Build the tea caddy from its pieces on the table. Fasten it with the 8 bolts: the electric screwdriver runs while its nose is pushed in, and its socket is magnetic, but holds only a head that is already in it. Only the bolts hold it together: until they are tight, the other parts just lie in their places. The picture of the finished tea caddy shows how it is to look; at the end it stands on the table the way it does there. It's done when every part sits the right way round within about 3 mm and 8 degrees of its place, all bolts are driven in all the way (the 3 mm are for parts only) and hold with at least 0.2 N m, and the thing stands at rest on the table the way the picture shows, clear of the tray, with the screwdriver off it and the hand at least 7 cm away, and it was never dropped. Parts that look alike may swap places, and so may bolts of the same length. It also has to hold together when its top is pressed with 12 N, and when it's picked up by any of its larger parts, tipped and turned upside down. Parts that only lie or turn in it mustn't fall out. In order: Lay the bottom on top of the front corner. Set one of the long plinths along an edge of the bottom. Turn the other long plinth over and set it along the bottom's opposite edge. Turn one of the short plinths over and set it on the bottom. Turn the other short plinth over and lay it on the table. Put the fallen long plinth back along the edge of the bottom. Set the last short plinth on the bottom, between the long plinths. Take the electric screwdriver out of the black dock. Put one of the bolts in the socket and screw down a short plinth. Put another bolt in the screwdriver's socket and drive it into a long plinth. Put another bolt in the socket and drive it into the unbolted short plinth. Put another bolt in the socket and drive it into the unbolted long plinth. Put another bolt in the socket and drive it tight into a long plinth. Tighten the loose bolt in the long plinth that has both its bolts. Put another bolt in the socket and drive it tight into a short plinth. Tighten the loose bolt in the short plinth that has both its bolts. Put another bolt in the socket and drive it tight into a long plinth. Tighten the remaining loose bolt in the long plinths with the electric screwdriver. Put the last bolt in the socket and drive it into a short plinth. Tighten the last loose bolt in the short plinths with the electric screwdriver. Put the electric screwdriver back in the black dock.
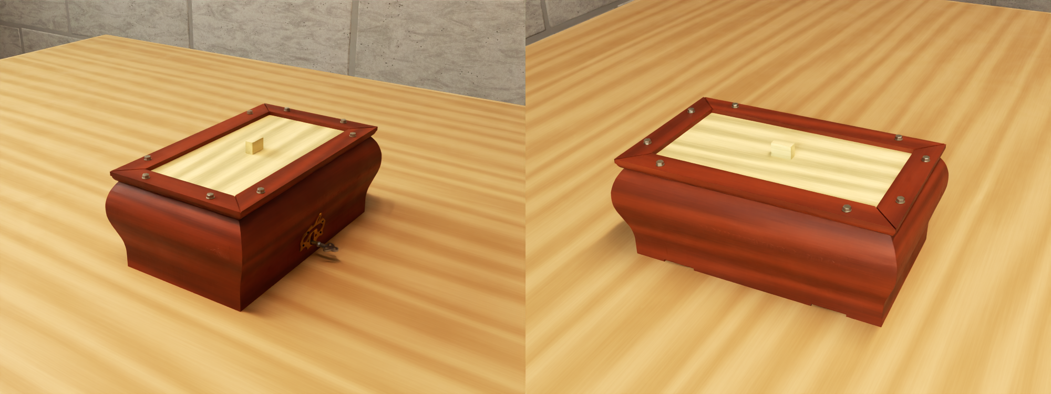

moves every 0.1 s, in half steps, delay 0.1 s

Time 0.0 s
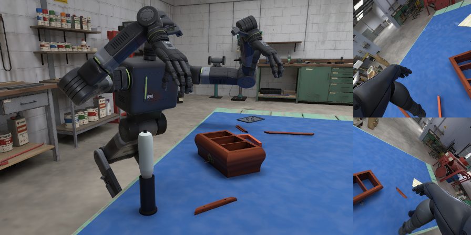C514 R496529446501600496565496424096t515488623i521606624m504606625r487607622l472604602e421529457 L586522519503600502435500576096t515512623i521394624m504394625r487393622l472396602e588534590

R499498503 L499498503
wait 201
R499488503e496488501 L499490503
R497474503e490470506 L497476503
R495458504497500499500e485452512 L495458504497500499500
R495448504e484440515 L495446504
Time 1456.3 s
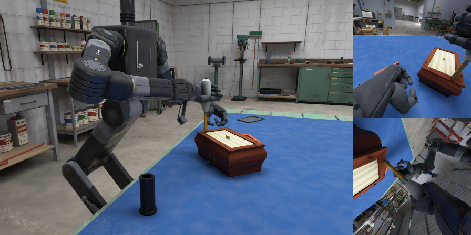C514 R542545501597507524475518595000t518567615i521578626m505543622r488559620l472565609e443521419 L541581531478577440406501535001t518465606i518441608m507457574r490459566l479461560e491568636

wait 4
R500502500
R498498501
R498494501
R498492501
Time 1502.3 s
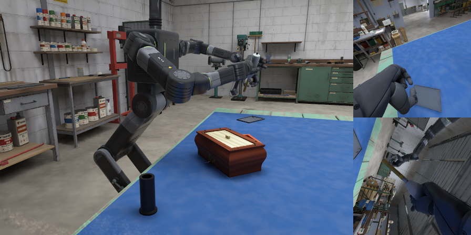C514 R602522562595505530473470591000t518566615i521578626m504542622r488559620l471565609e501532479 L610552647488594467407501536001t518465606i518441608m507457574r490459566l479461560e531493716

hold
hold
hold
hold
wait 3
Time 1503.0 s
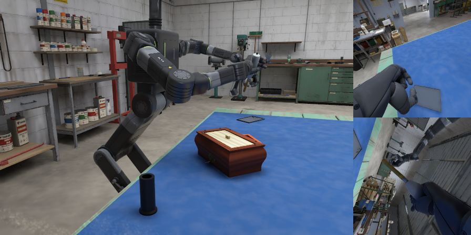C514 R602522562595505530473470591000t518566615i521578626m504542622r488559620l471565609e501532479 L610553648488594467407501536001t518465606i518441608m507457574r490459566l479461560e531493716

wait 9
R497494497 L498500501491498504500t500501500i500499500
R495492493 L500508504476492511500
R491490482 L504518509468482517500
R484490470 L507530512467472519500
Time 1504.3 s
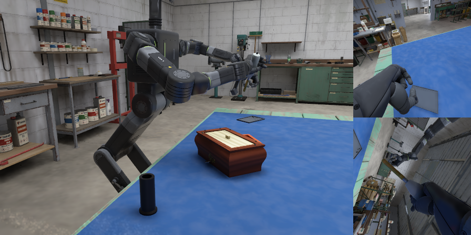C514 R602521561595505530473470591000t518566615i521578626m504542622r488559620l471565609e500532478 L610554649485588454405499531002t518466606i518440608m507457574r490459566l479461560e530495717

R478492455 L505544513476462520500
R473500446 L501560513486454525500
R474504450 L498568511497452525500
R483504466 L502568510505456519500
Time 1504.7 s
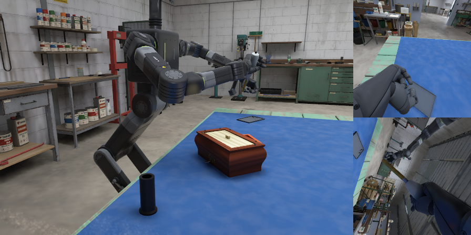C514 R597522551595505530473470591000t518566615i521578626m504542622r488559620l471565609e492532473 L612566651487579440401485502002t518466606i518440608m507457574r490459566l479461560e530500717

R490502480 L505566509513460517500
R495500491 L506572510518460514500
L504578511523458510500
L503576507532460505500
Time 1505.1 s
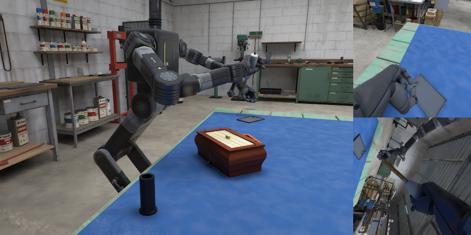C514 R596522549595505530473470591000t518566615i521578626m504542622r488559620l471565609e490533472 L614581654495584446407477472002t518466606i518440608m507457574r490459566l479461560e529515715

L503566503539466500500
L502550499543472494500
L499534498544480487500
L497518497536488488500
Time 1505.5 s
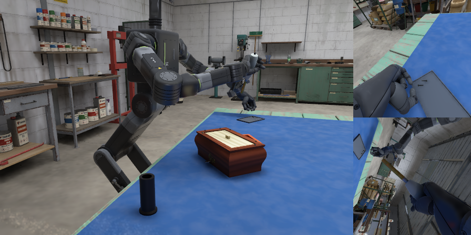C514 R596522549595505530473470591000t518566615i521578626m504542622r488559620l471565609e490533472 L615593654506596471414491450002t518466606i518440608m507457574r490459566l479461560e530532708

hold
hold
L497498499502500499500
L497498499
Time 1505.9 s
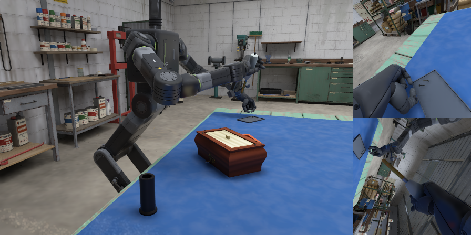C514 R596522549595505530473470591000t518566615i521578626m504542622r488559620l471565609e490533472 L615594654510597479415497447002t518466606i518440608m507457574r490459566l479461560e530535706

hold
R497498497
hold
hold
hold
hold
hold
hold
Ri499495500
hold
hold
Ri500494500
hold
hold
Ri501495500
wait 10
L499498498
L501500497
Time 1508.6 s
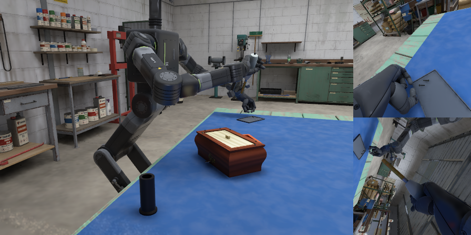C514 R596522549595505530473470591000t518566615i520578626m504542622r488559620l471565609e490533472 L615595654510597480415497447002t518466606i518440608m507457574r490459566l479461560e530535706

L504502494
L505504492
L505504492
L505502492500502500500
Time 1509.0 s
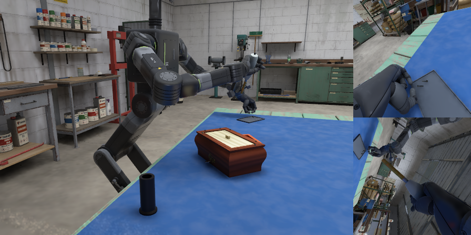C514 R596522549595505530473470591000t518566615i520578626m504542622r488559620l471565609e490533472 L616596653510597480415497447002t518466606i518440608m507457574r490459566l479461560e531537704

L505502492
L503502492
L505504492
L505502492
